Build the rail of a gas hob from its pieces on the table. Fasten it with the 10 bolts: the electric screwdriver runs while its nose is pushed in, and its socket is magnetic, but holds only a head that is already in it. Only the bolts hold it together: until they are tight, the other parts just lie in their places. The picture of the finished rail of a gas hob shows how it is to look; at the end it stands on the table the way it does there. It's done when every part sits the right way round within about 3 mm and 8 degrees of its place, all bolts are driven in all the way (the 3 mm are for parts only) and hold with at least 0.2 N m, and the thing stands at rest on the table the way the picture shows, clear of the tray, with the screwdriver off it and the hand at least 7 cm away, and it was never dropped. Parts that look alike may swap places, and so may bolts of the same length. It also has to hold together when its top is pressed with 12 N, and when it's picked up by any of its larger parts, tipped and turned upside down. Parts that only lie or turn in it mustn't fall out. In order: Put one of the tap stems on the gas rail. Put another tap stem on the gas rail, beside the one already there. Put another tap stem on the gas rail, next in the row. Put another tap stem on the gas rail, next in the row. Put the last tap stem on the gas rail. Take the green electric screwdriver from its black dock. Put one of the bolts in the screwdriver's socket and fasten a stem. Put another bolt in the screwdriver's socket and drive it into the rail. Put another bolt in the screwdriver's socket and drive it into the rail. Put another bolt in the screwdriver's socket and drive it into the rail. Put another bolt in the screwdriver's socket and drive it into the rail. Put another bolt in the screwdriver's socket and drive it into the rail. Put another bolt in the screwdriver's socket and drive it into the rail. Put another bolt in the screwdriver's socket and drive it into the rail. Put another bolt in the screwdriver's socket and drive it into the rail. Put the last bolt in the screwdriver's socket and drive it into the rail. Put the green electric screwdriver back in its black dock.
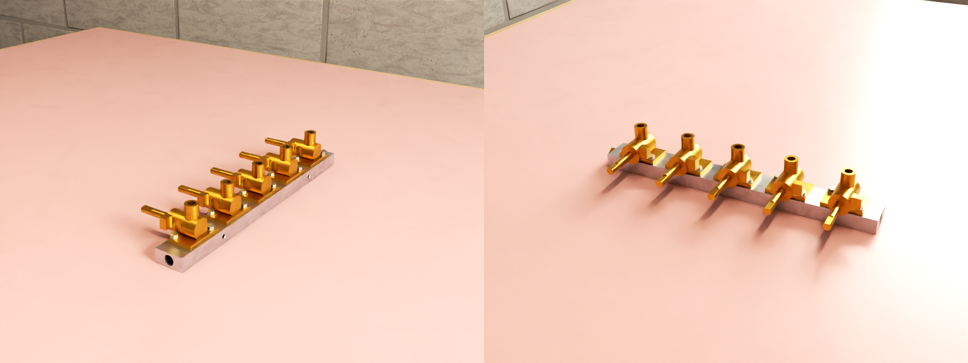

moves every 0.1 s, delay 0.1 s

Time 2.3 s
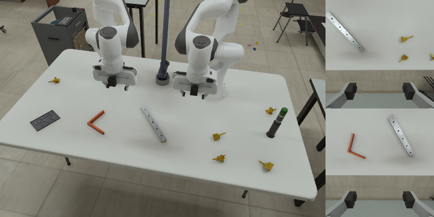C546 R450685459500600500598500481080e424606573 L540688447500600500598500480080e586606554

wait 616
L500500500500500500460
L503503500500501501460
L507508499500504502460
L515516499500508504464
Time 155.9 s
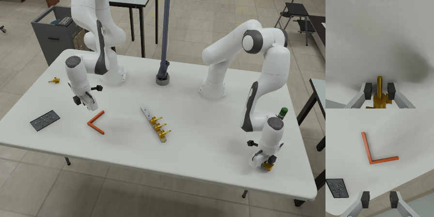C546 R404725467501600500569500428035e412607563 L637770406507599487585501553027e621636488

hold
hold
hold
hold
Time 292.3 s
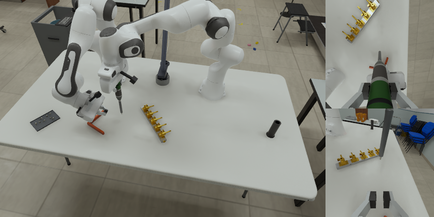C546 R426733463589541481487482402012e421618536 L451687460500600500464500407032e559621510

R446511503480486522500 L543511495
R446512503480485523503e498501498 L550513493
R446512502481484523503 L553514493
R447512502482482523495 L554513494
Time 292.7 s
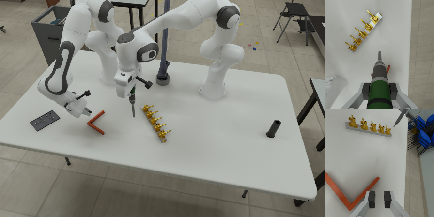C546 R403738465577562483518454413015e418618535 L470693458500600500464500407032e568614517

R446511503483481523500 L554513495
R447512503484480522500 L553514494
R446511503486479522500e500508489 L550519495
R446511503488478522500 L546525495
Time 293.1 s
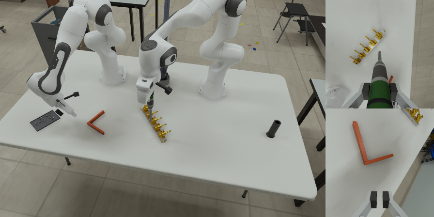C546 R381743467559579485556446437009e416620532 L492699456500600500464500407032e576608530

R446511503489477522500 L534530496
R445511503490476522500 L517533498
R446511503492475522500e498513485 L505530500
R447511503493475522500 L501521501
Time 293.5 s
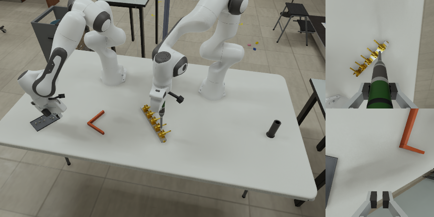C546 R358747468537592488588461471009e415624527 L504713454500600501464501407032e578607532

R447511503495474521500 L500510500
R445510503497474521500e493518482 L499503500
R446513502499474520500
R448516502500474520500 L500499500
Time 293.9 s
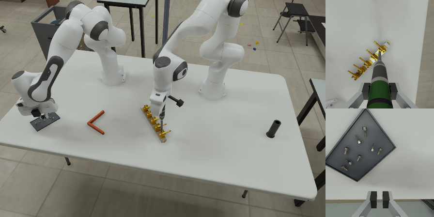C546 R332753470509599492599492515009e411633518 L504717455500600500464500407032e577608528

R457520503501479516500
R473524502501486511500e491523484
R485524501500493506500
R495519499500497503500
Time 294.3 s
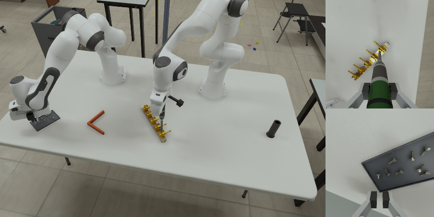C546 R319761471495600493593507537009e407640513 L504717454500600500464500407032e577608529

R498511499
hold
hold
hold
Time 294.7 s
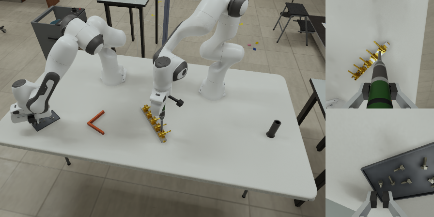C546 R318765471493600493592509538009e406644511 L504717454500600500464501407032e577608528

hold
hold
hold
hold
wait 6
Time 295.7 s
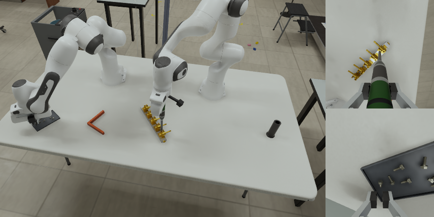C546 R318765471493600493592509538009e406644511 L504717454500600500464501407032e577608528

hold
hold
hold
hold
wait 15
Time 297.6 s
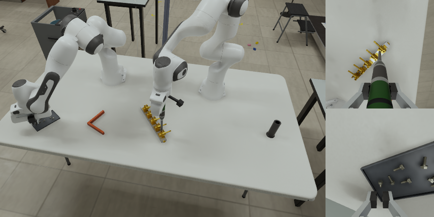C546 R318765471493600493592509538009e406644511 L504717454500600500464501407032e577608528

hold
hold
hold
hold
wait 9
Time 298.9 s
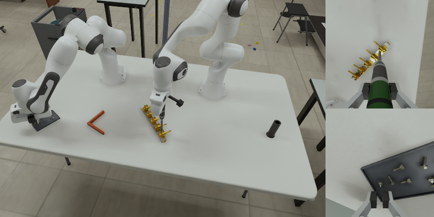C546 R318765471493600493592509538009e406644511 L504717454500600500464501407032e577608528

hold
hold
hold
hold
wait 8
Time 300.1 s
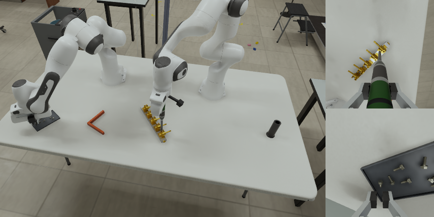C546 R318765471493600493592509538009e406644511 L504717454500600500464501407032e577608528

R501503500500499500500 L499500500
R501506500500497500500 L499502500
R500508500 L500503500
R499506500 L500502500
R500505500 L500502499
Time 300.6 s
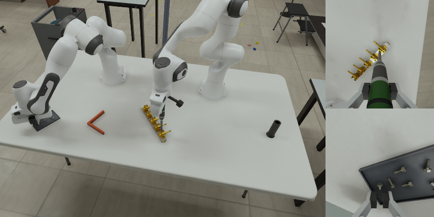C546 R318767471493600493591509541009e405645510 L504718454501600500464501407032e577608528

R501503500 L500502499
R500503500 L500502500
L500502500
R500501500 L500502500
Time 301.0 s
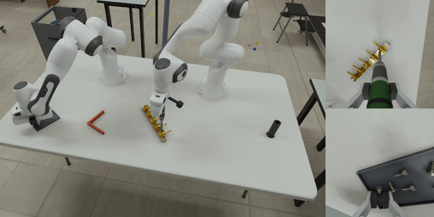C546 R318768471493600493591509541009e404646510 L504719454500600500464501407032e577609527

R500501500500500500491 L500502500
hold
L500501500
hold
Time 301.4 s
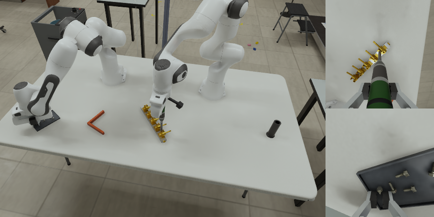C546 R318768471493599493591509541006e404646510 L504720454500600500464501407032e577609526

hold
hold
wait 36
R501499500 L500500500
R501493500 L500501500
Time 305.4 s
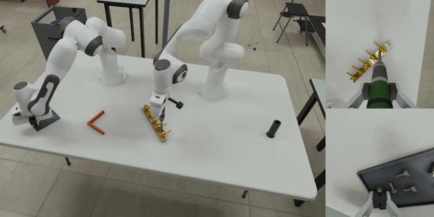C546 R318769471493600493591509541003e404646509 L504720454500600500464501407032e577609526

R502484500500501499500 L500503500
R507476499499503498500 L500504500
R519473498499509494500e514480512 L500504500
R535476497499516488500 L500504500
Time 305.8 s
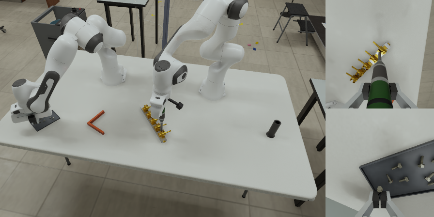C546 R320763471495600492592508539003e406642512 L504722454501600501464501407032e577609525

R548481497500521483500 L501505501
R553486496501524481500e514479517
R555488495502524480500
R555490496503524480500 L500504500
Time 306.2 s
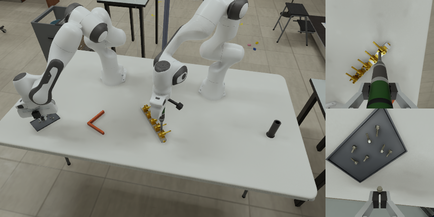C546 R338754469513599490599488510003e412632519 L504722454500600500464501407032e577609525

R555489497505524480500
R556490497507523479500e507487514
R556490496508522479500
R555490495509522479500
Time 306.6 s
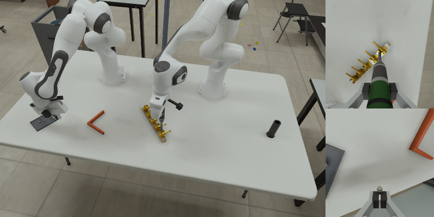C546 R361749468537592487588461474003e416625526 L504722454501600501464501407032e577609524

R554489495510522479500
R555489495511520479500
R555489496513519478500e505494508
R555488496514519478500
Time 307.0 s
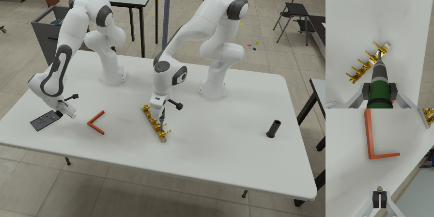C546 R384745465558580484560445442003e417621532 L504722454501600501464501407032e577609524

R555489497515518478500 L501504500
R555489496516516478500
R555490496518514478500
R554489496518514478500
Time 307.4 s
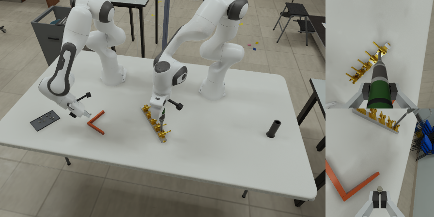C546 R410740463578560482519450416003e419619535 L504723454500600501464501407032e577609524

R554489496519513478500e509502498
R554489496520511478500 L500504501
R553490496520509479500
R547490495518508481500
